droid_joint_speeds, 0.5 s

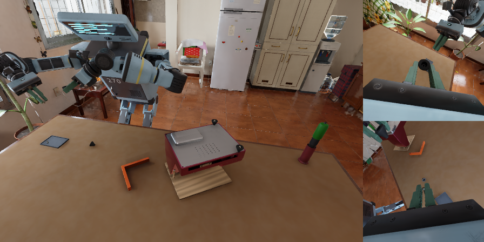R joints 113 54 -66 101 -65 68 -16, 543 -162 264, 13 73 -67, 89 -38 -25, 8. L joints 123 36 -70 102 -79 56 -5, 549 8 342, 26 -78 -57, -95 -31 0, 28. Torso joints 356. Base. Camera 1137 600 649, -82 -15 -55, -20 98 3

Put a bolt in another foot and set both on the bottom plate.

[-0.07, -0.16, 0.23, -0.11, 0.41, -0.26, -0.44, 1.00, 0.03, 0.00, -0.02, 0.00, 0.02, -0.01, 0.00, 1.00, -0.004, 0.000, 0.000, 0.000]
